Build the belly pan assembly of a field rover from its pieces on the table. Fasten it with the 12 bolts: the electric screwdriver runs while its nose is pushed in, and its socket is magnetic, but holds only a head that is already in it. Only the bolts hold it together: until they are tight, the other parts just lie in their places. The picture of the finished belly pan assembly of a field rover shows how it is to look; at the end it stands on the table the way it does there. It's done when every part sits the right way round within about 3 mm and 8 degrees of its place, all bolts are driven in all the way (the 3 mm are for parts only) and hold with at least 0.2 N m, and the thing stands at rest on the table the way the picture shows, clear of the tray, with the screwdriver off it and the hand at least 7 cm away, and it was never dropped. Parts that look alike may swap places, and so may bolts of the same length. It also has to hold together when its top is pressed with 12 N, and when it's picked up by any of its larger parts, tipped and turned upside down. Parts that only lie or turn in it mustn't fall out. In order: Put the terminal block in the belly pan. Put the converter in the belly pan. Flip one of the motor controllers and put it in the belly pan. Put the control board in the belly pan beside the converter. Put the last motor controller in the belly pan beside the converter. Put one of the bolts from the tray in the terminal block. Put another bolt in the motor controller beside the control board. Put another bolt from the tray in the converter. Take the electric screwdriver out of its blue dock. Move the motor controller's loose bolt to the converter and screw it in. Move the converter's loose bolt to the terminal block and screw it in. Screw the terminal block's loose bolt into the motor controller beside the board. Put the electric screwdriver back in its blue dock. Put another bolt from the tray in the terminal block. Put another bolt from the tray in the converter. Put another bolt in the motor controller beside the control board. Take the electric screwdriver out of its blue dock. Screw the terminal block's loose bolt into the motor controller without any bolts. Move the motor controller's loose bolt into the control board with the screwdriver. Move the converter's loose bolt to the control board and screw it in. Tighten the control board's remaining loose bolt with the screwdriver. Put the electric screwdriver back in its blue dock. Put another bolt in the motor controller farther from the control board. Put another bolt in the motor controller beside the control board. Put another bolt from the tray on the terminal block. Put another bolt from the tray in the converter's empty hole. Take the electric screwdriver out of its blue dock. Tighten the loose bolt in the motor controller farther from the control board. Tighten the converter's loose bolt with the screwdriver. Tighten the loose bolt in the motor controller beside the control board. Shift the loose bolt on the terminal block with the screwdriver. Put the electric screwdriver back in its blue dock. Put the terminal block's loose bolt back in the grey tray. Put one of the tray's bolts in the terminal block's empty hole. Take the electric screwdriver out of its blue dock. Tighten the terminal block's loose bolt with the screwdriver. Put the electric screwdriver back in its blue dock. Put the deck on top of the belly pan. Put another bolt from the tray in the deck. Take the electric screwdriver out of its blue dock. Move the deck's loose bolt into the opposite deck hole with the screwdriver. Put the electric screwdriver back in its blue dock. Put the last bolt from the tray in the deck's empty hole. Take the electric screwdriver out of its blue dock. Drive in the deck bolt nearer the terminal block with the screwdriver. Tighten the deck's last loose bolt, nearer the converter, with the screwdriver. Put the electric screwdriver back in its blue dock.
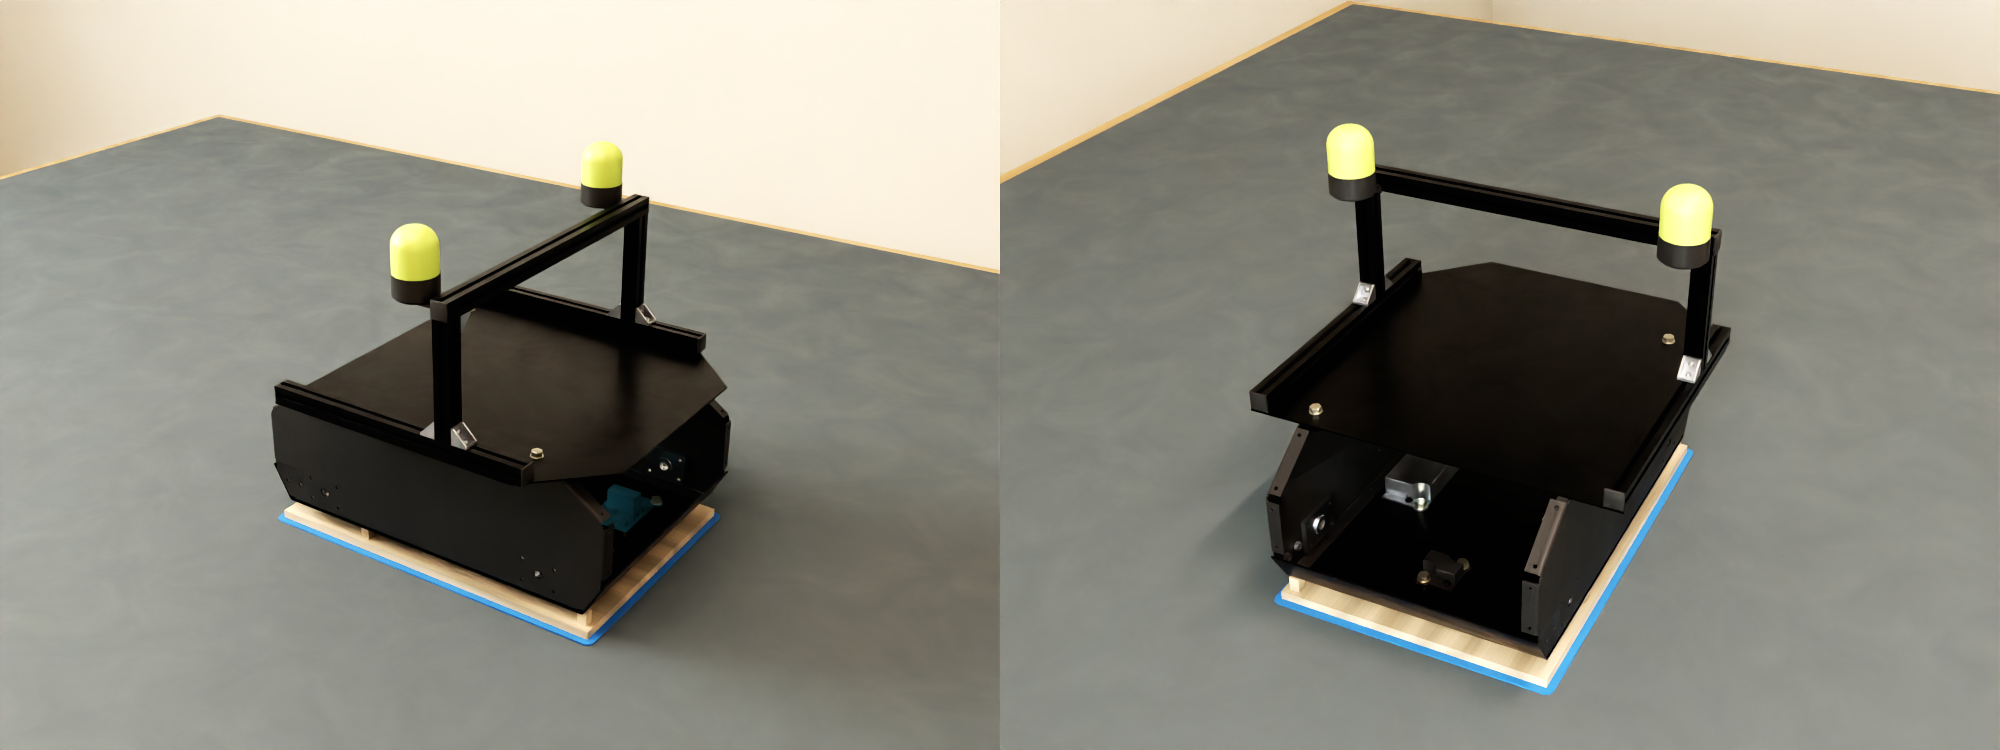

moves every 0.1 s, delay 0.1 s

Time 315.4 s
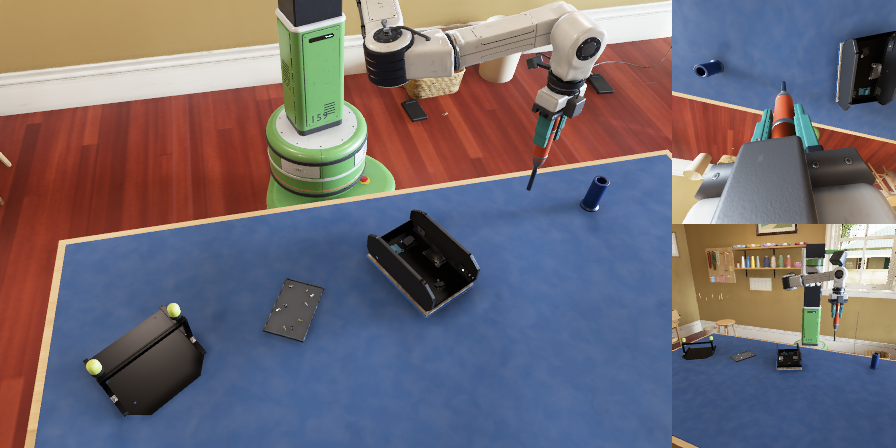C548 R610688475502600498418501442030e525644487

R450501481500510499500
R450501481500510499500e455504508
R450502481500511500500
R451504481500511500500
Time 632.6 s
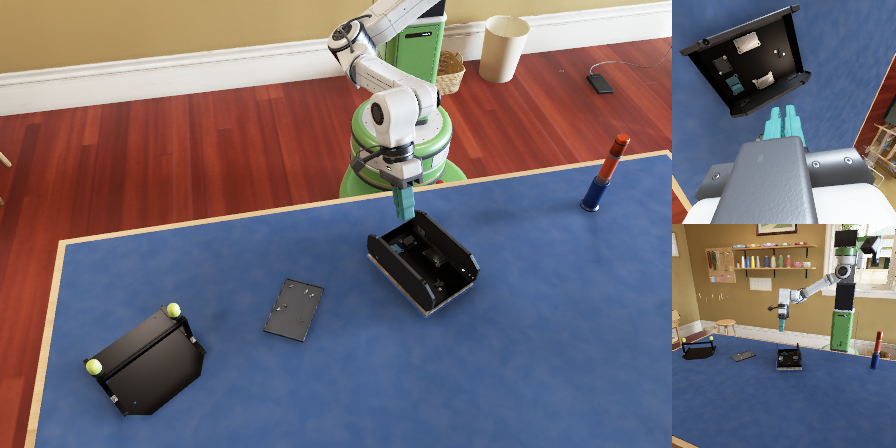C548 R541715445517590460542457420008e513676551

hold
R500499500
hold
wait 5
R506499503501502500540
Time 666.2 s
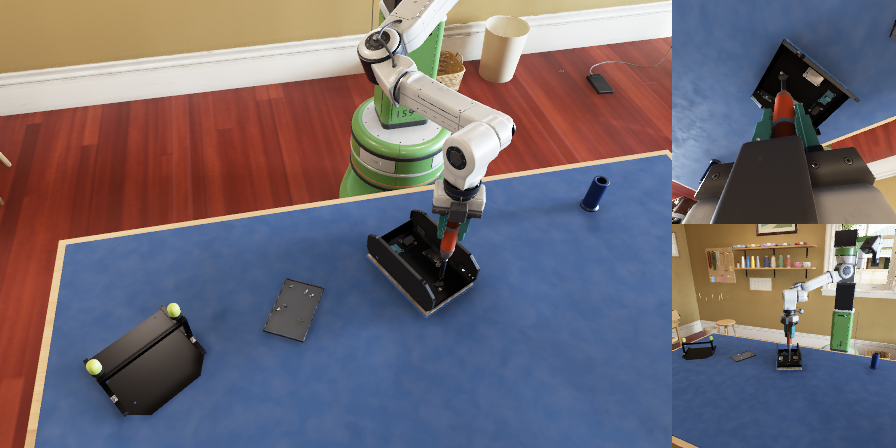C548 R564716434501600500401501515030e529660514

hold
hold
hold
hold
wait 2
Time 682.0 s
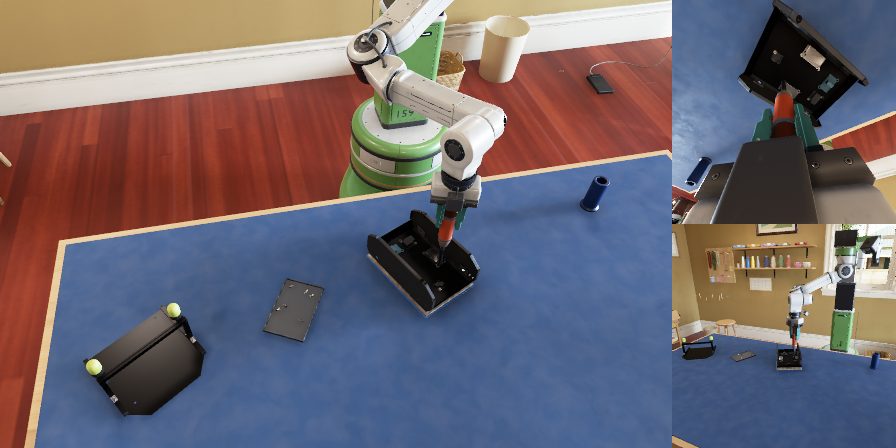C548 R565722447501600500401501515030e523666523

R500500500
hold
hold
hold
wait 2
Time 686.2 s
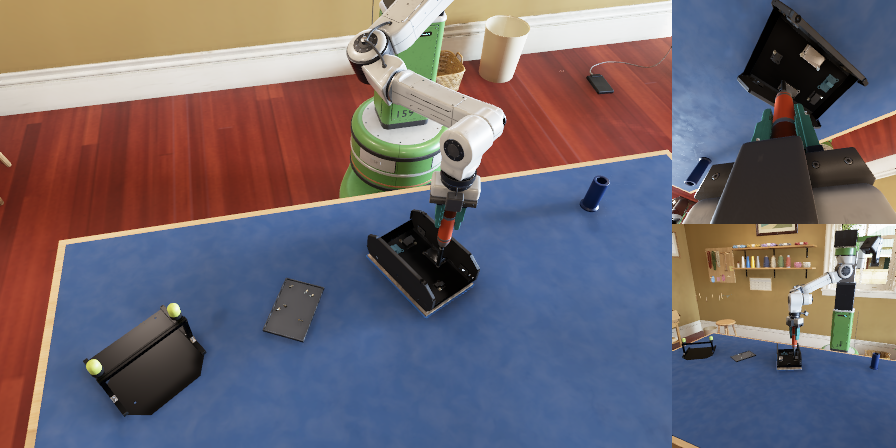C548 R564722447501600500401501515030e523666523

hold
hold
hold
hold
hold
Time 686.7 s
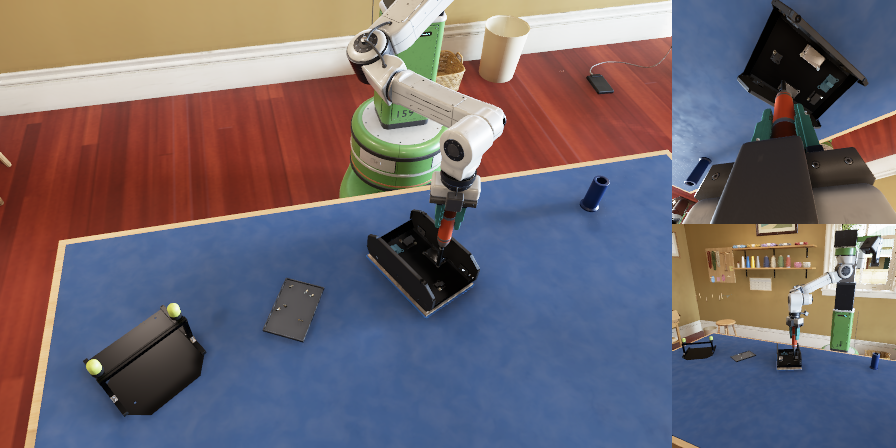C548 R564722447501600500401501515030e523666523

hold
hold
hold
R500501500
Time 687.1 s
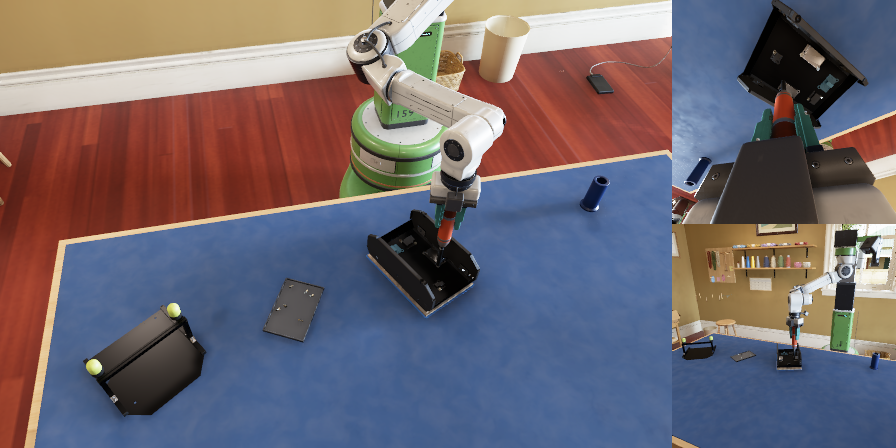C548 R564722447501600500401501515030e523666523

hold
R500502500
hold
R501502500
R501503500
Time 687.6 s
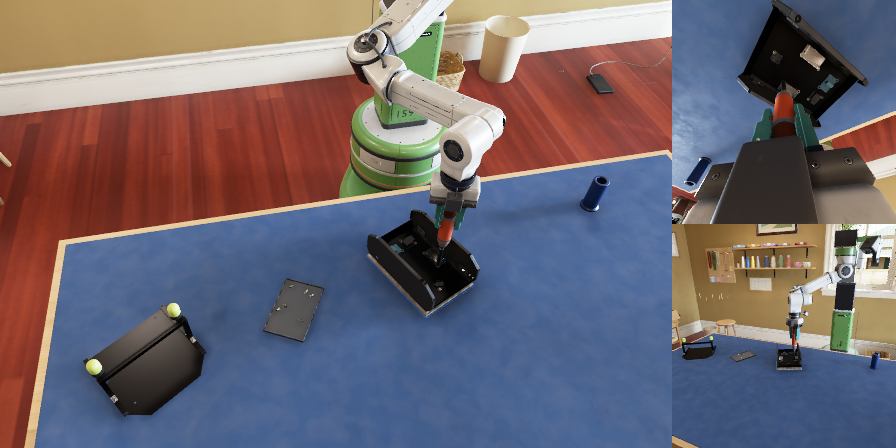C548 R564722447501600501401501515030e523666523

hold
R500502500
hold
R500502500500500500500
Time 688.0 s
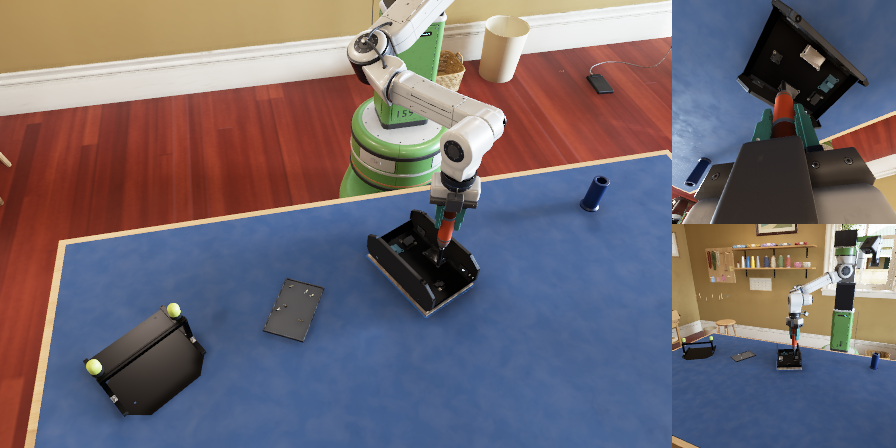C548 R564722447501600501401501515030e524666523

R500503500
hold
hold
hold
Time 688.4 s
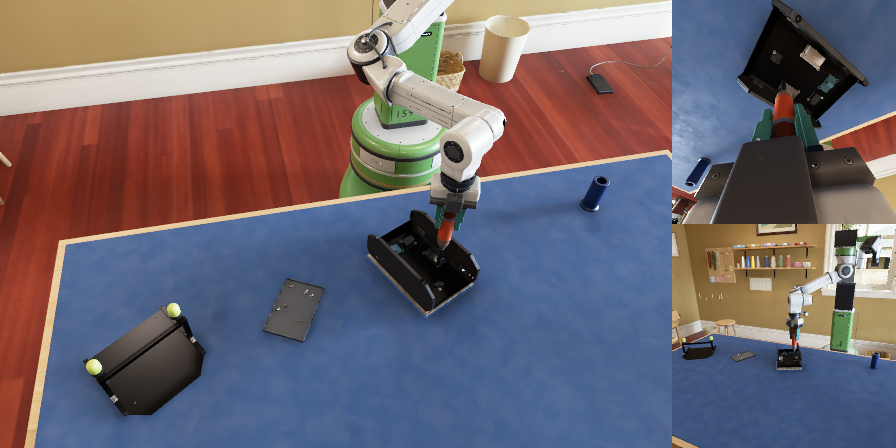C548 R564723447501600501401501515030e524666523

hold
hold
R500503501
hold
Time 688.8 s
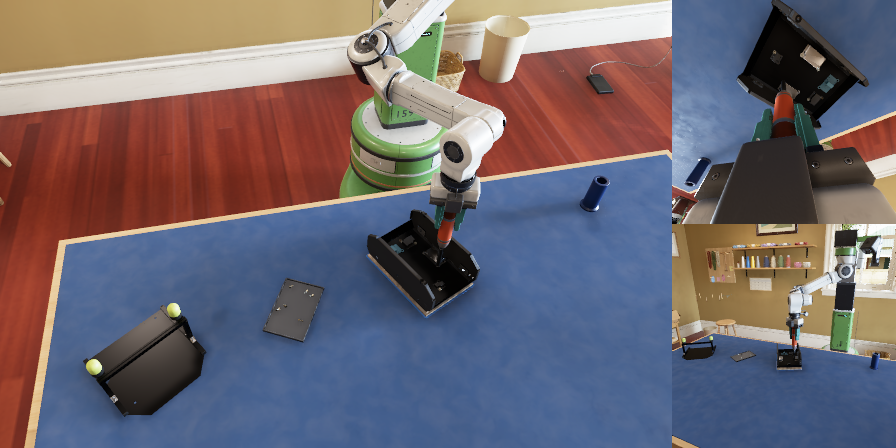C548 R564723447501600501401501515030e524666523

hold
R500503500
hold
hold
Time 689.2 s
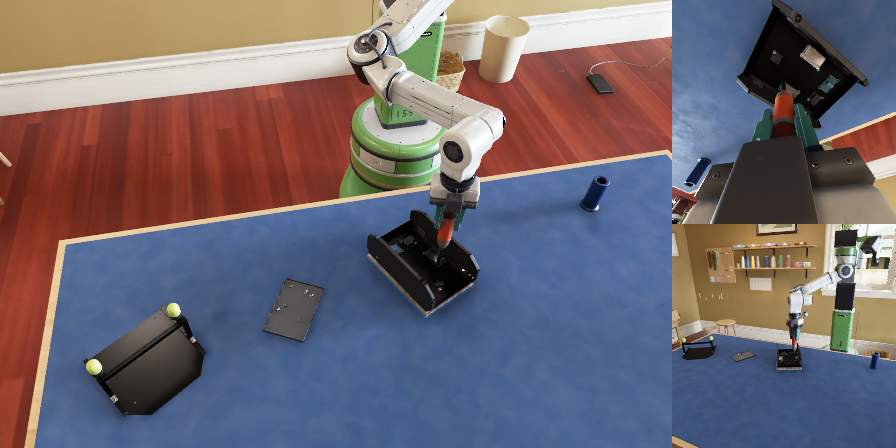C548 R564723447501600501401501515030e524667523

hold
hold
R501503500
hold
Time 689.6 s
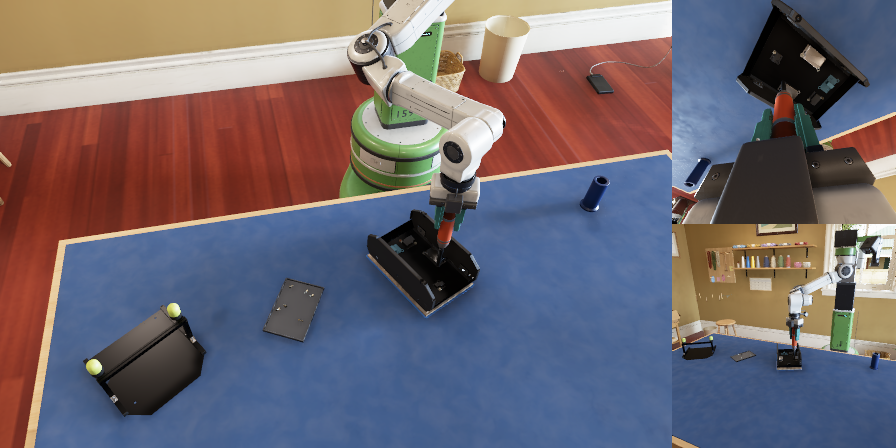C548 R564723447501600501401501515030e524667523

hold
hold
R500503501
hold
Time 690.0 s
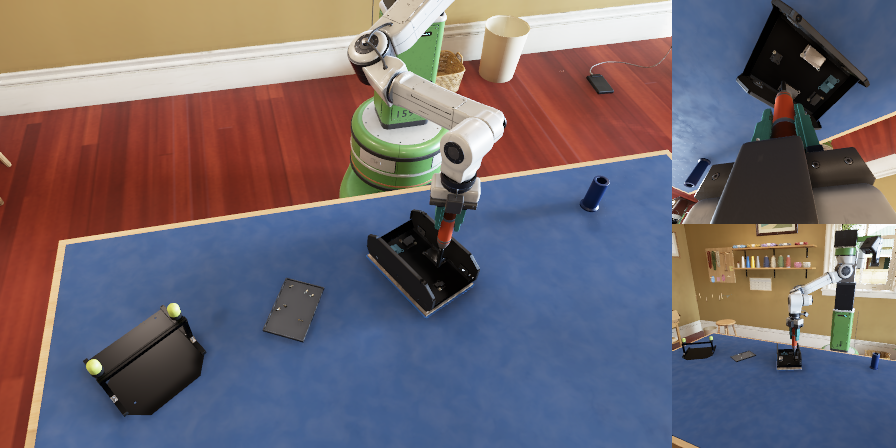C548 R564723447501600501401501515030e524667523

hold
hold
hold
hold
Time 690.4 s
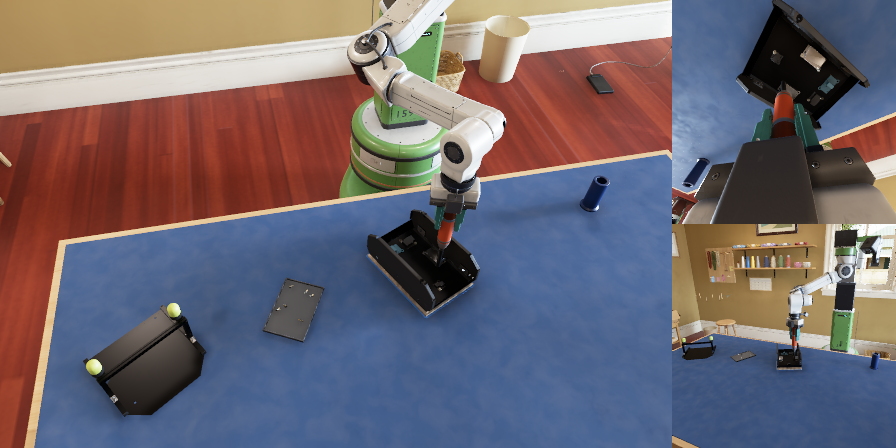C548 R564723447501600501401501515030e524667523

hold
Re578594512
hold
hold
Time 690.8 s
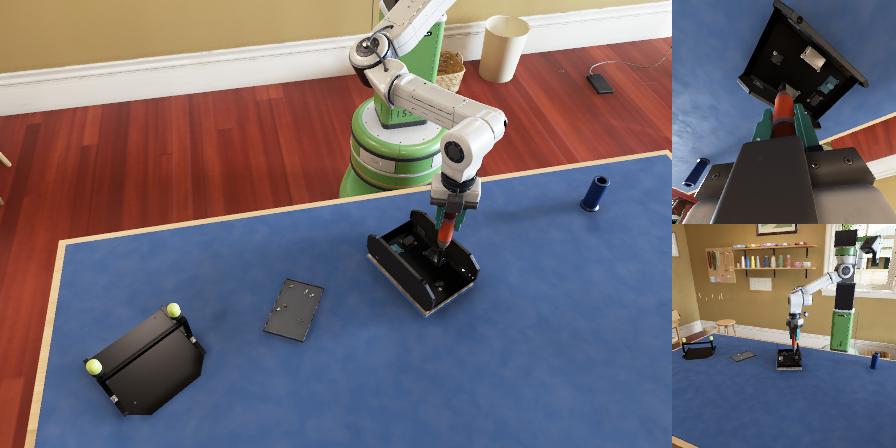C548 R565722445500600499401500513030e528673523

hold
hold
hold
hold
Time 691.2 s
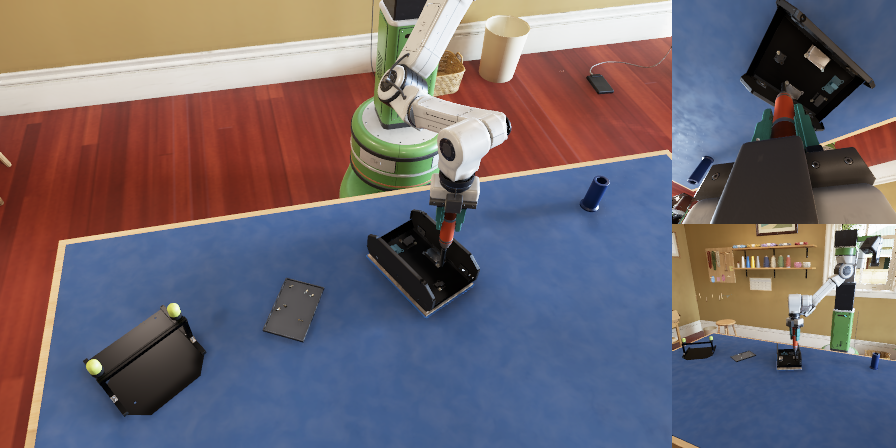C548 R565723447504600499401504515030e543691527

R497502501
hold
hold
hold
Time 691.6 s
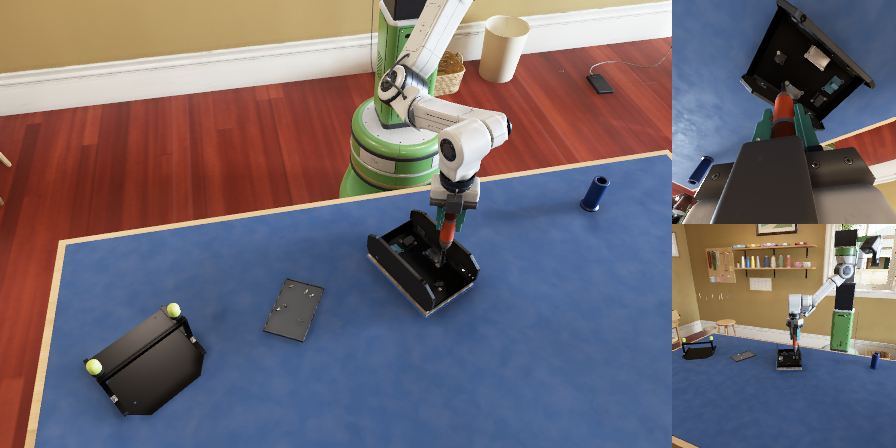C548 R565723447504600499401504515030e543691527

hold
hold
hold
hold
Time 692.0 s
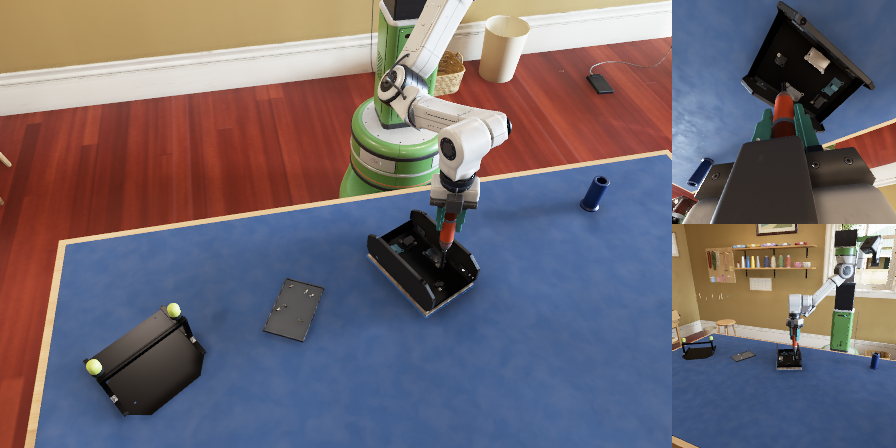C548 R565723446504600497401504515030e543691527

hold
hold
hold
hold
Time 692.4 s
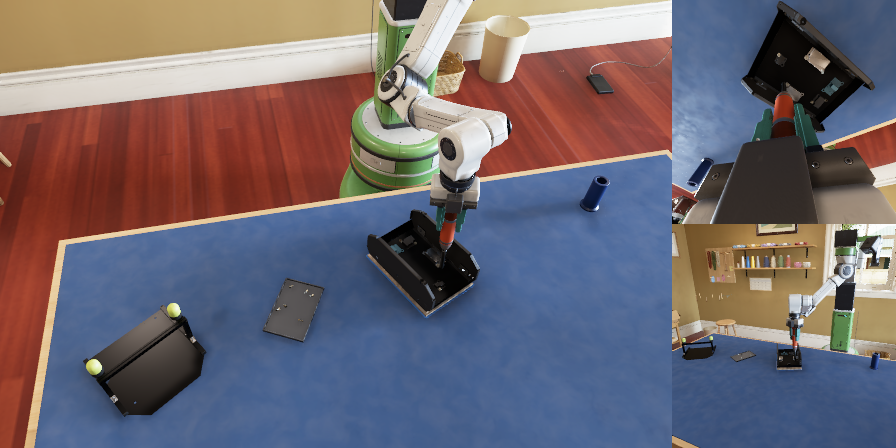C548 R565723446504600497401504515030e543691527

hold
hold
hold
hold
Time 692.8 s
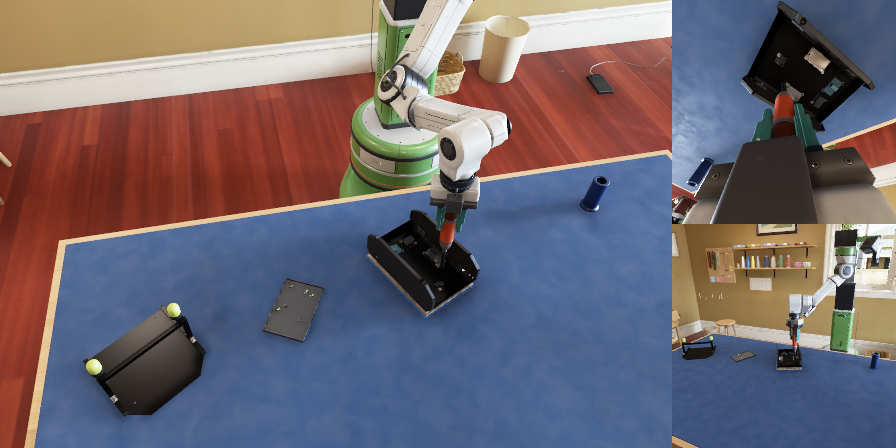C548 R565723446504600497401504515030e543691527

hold
hold
hold
hold
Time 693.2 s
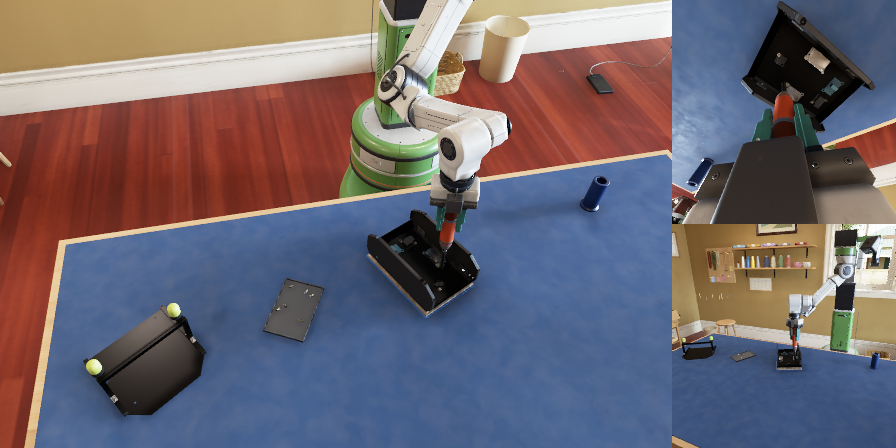C548 R565723446504600497401504515030e543691527

hold
hold
hold
hold
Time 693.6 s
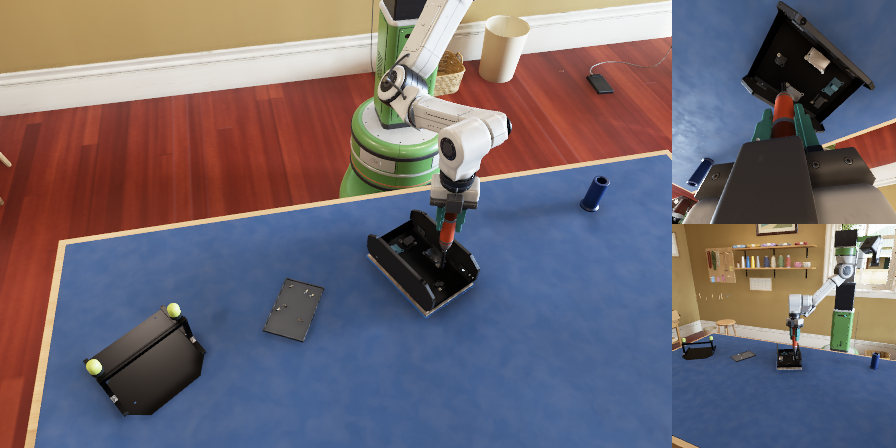C548 R565723446504600497401504515030e543691527

hold
hold
hold
hold
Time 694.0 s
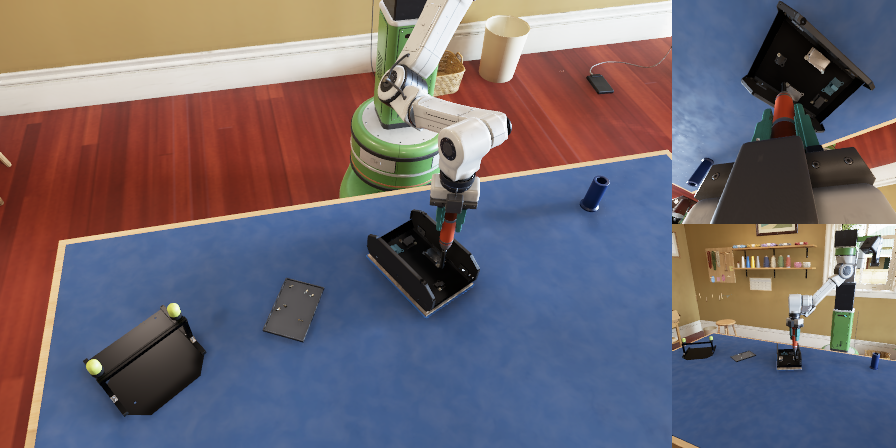C548 R565723446504600497401504515030e543691527

hold
hold
hold
hold
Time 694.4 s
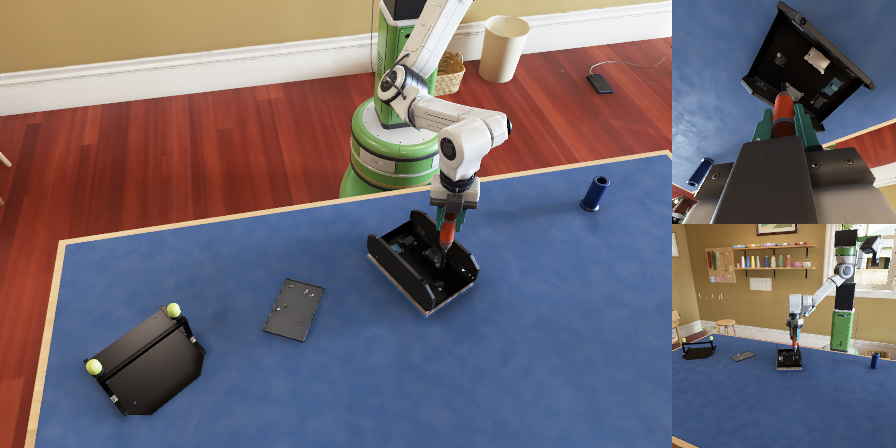C548 R565723446504600497401504515030e543691527

hold
hold
hold
hold
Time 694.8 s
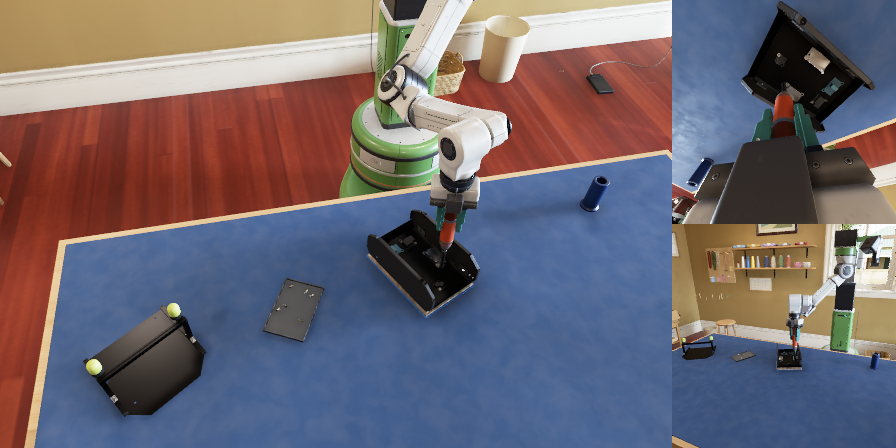C548 R565723446504600497401504515030e543691527

R497500503
R497496503e495493495
R497491503e491488493
R497483503e487482492
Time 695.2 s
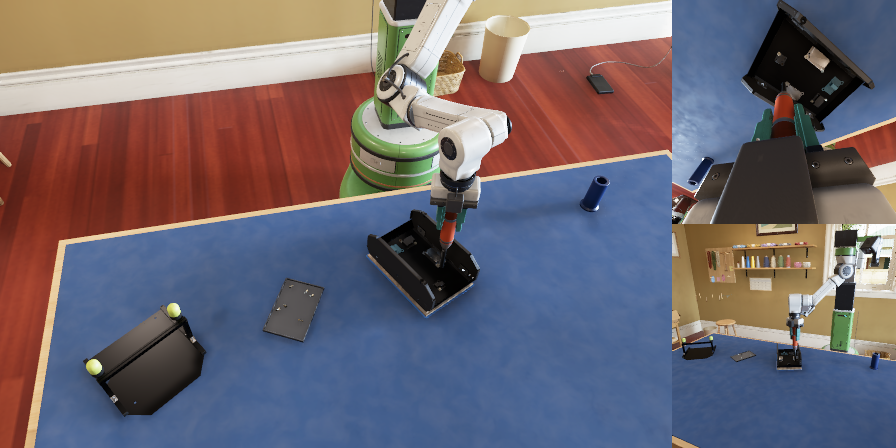C548 R565723447504600499401504515030e542690527

R490479502501500503500e480479496
R477482502500500502500e472476501
R466487501497500501500e466476510
R460493502496500500500e465476516
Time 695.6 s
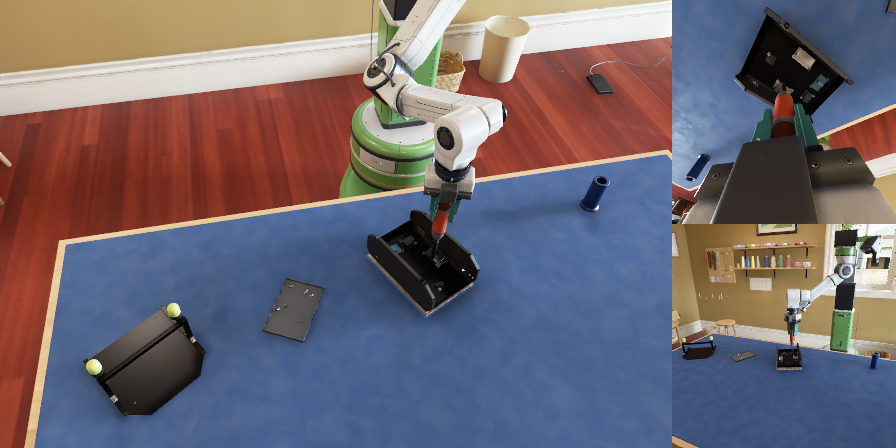C548 R556715447500600498401500515030e530680527

R462497502497500500500e469478516
R469499502498500500500e477483513
R479499502498500500500
hold
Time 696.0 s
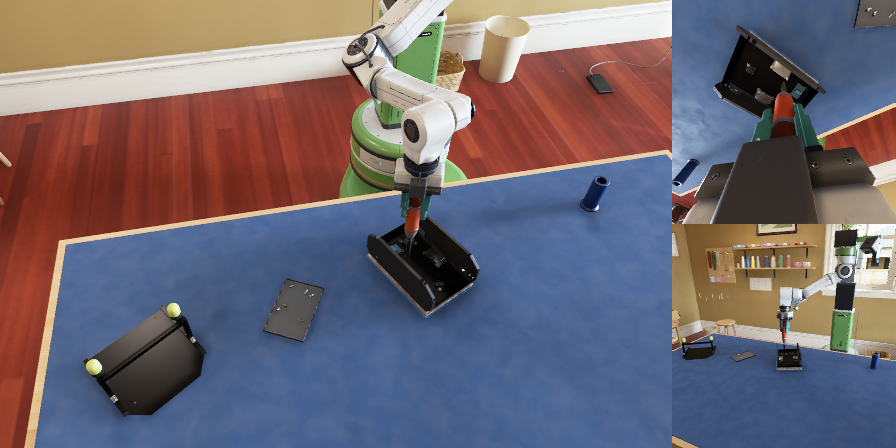C548 R543715448500600495401501515030e521673533

hold
R500499500
hold
hold
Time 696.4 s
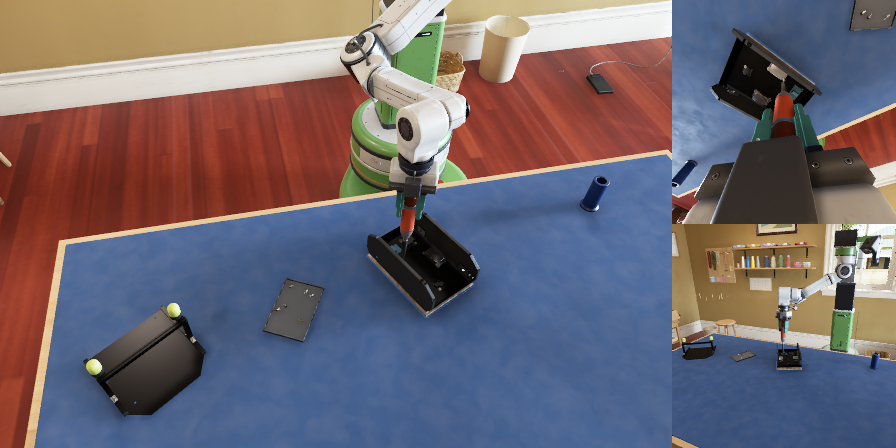C548 R543715448500600494401501515030e520673533

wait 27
R503500501
R510505501500500501500
R514510501501500502500
R509512499502500501500
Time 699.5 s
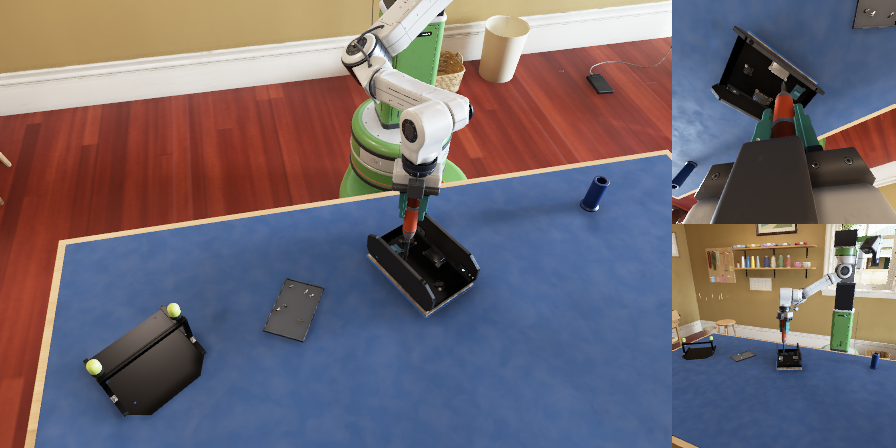C548 R546718449499600495401499515030e522675532

R501511497503501500500
R499510496503501499500
R500507497502500500500
R500504498
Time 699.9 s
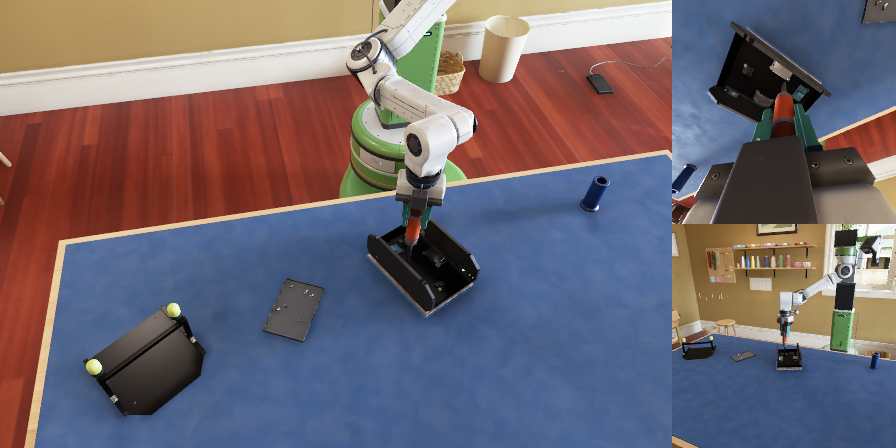C548 R547722447499600499401499516030e524675530

R500502499
R500502500
hold
hold
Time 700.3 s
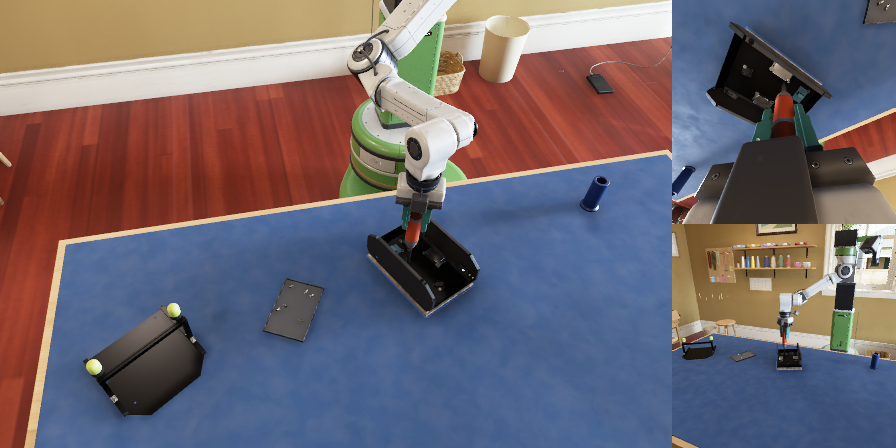C548 R546723447499600499401499516030e525676530

hold
hold
hold
hold
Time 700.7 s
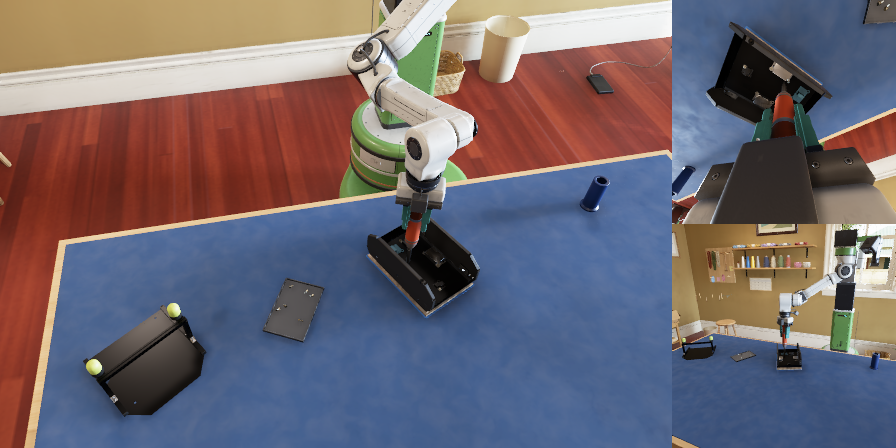C548 R546723447499600499401499516030e524676530

hold
R500500500
R500499500
hold
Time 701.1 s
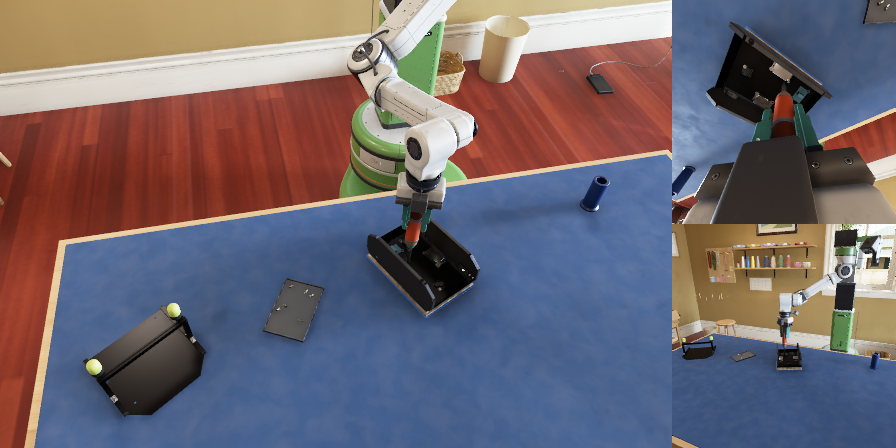C548 R546723447499600499401499516030e524676530

hold
hold
hold
hold
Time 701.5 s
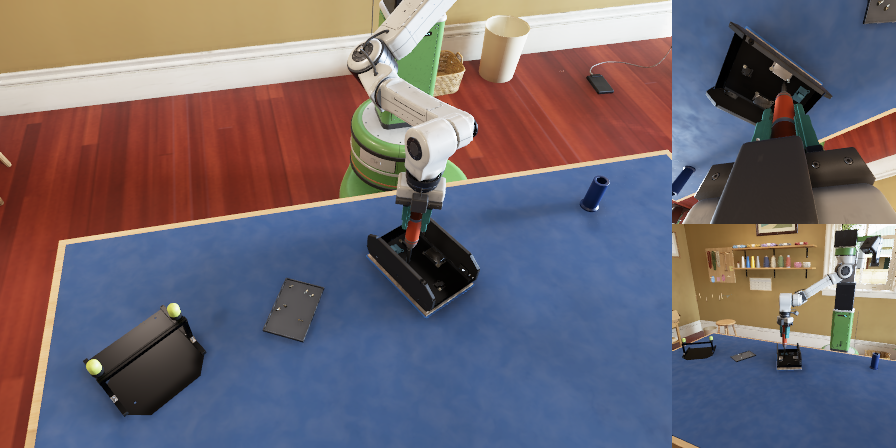C548 R546723447499600499401499516030e525676530

hold
hold
hold
hold
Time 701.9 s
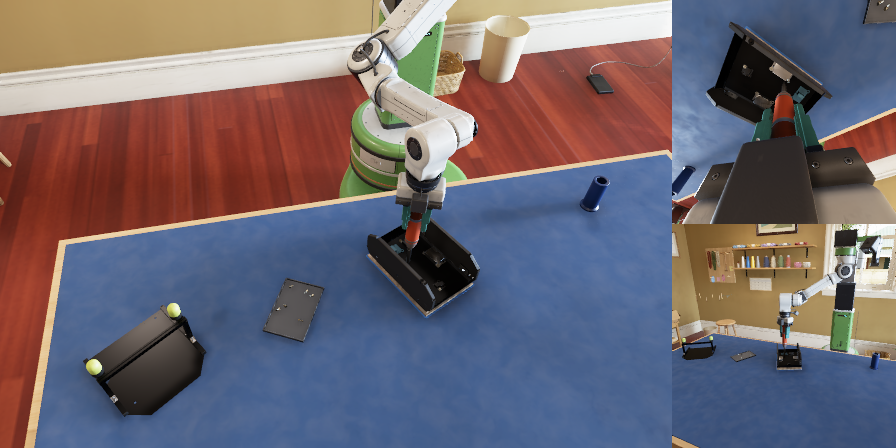C548 R546723447499600499401499516030e525676530

hold
hold
hold
hold
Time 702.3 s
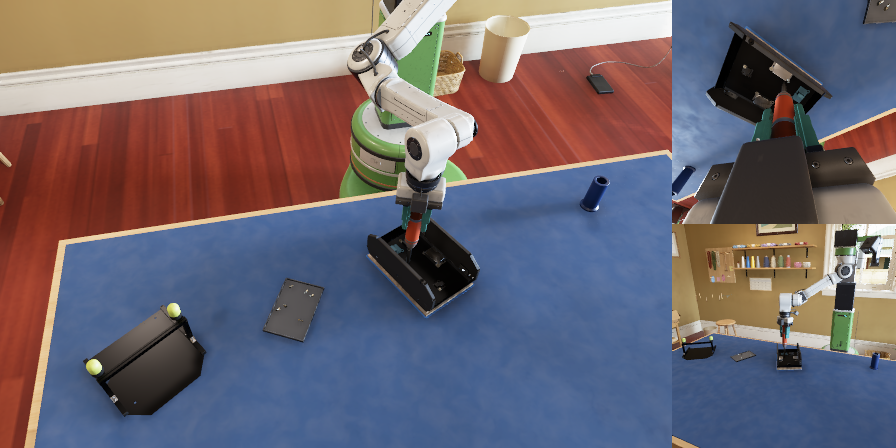C548 R546723447499600499401499516030e525676530

hold
hold
hold
hold
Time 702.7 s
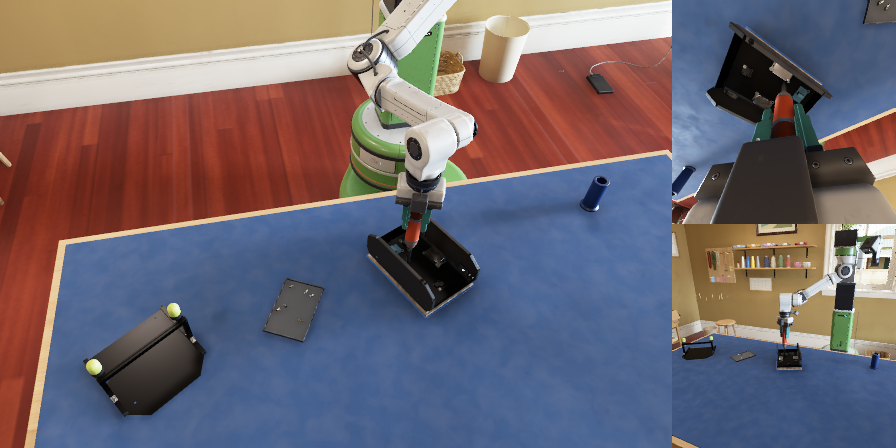C548 R546723447499600499401499516030e525676530

R500496502e496497501
R499492503499500500500
R497490503497500500500
R495490503497500500500
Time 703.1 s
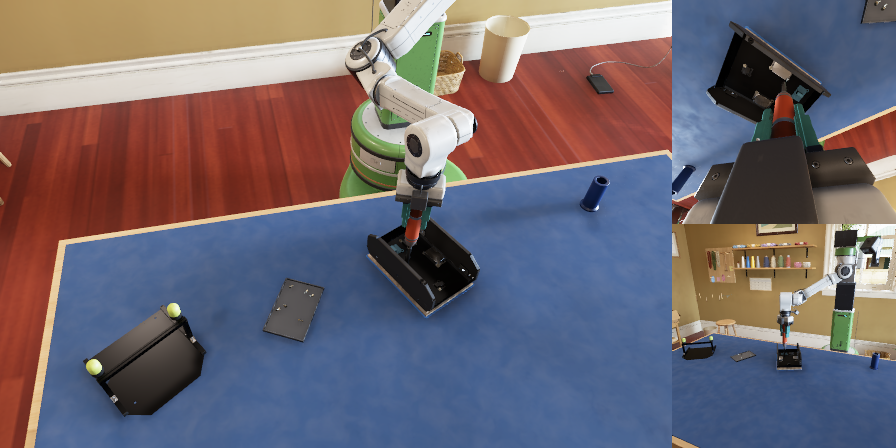C548 R546721448499600498401499516030e523675530

R494494503497500500500
R493497503497500500500
R495501502
R498503501499500500500
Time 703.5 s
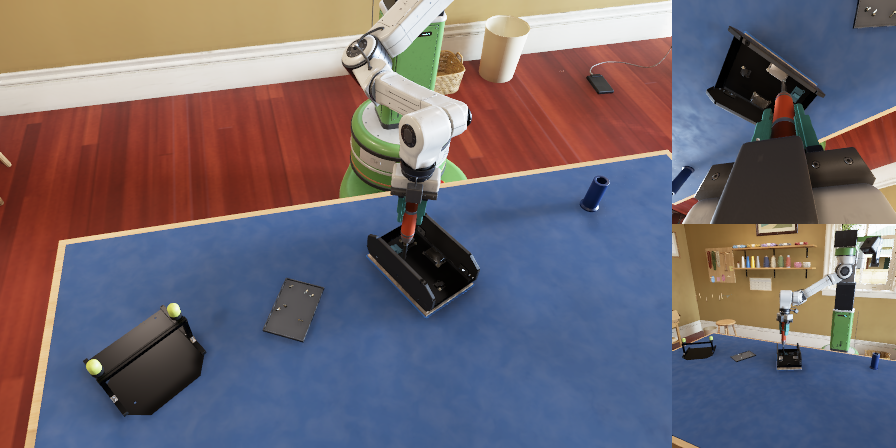C548 R543720449499600493401500516030e521676534

R500503500
R500501500
R500500500
R500500500
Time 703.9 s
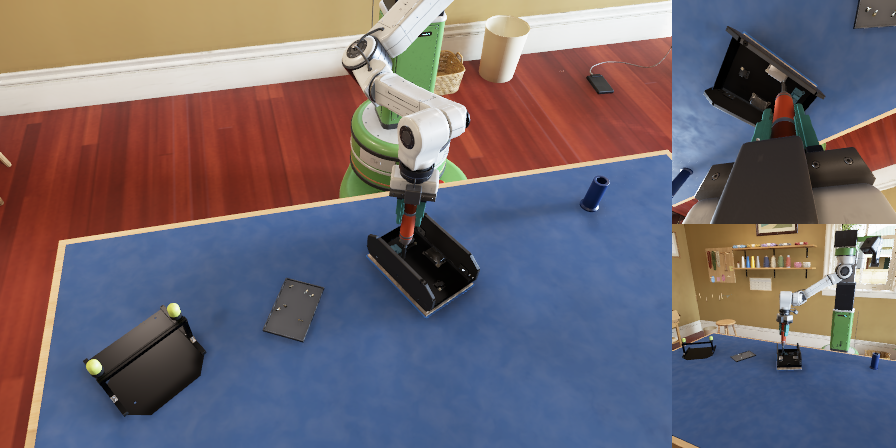C548 R543721449499600493401500516030e521677535

R500500500
R499500501
R500499501
R501499501
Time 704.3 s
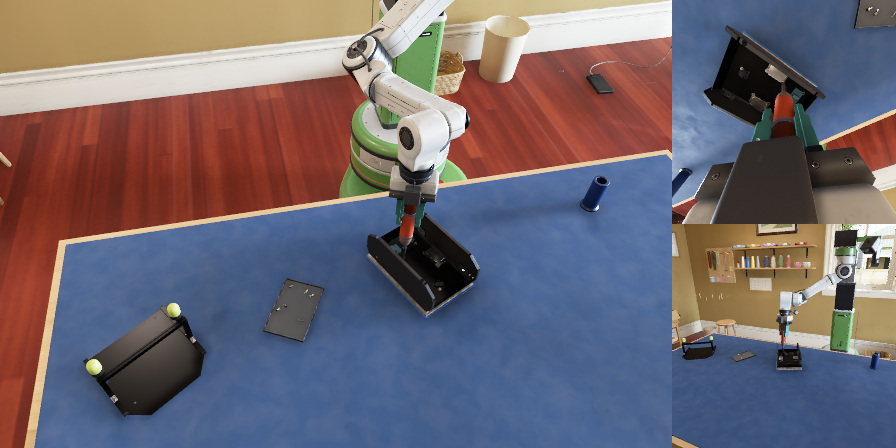C548 R543722449499600493401500516030e522677535

hold
R500499501
hold
hold
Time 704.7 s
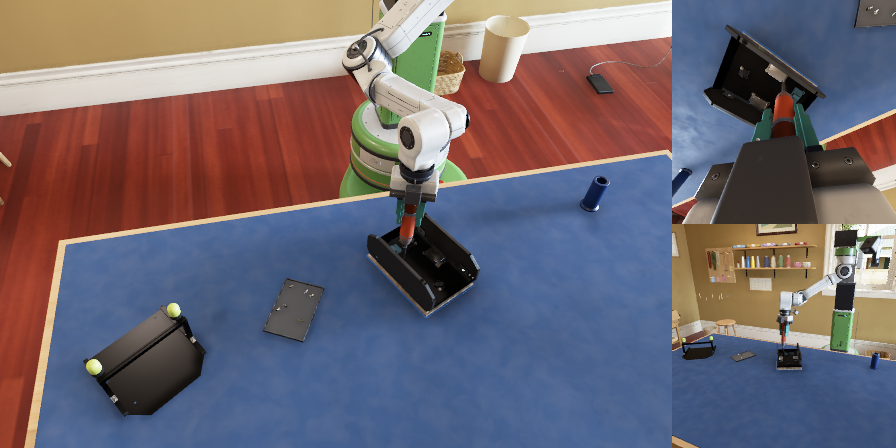C548 R543722449499600493401500516030e522677535

hold
hold
hold
hold
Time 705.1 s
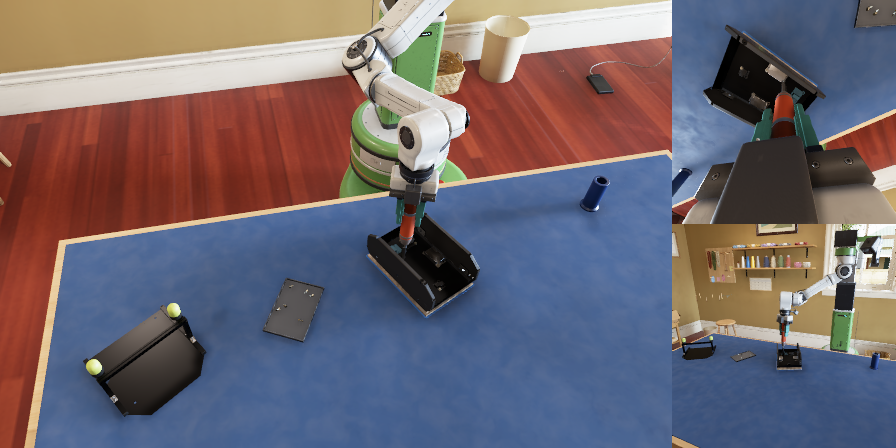C548 R543722449499600492401500516030e522677535

hold
hold
R500500501
R501501505497500501500
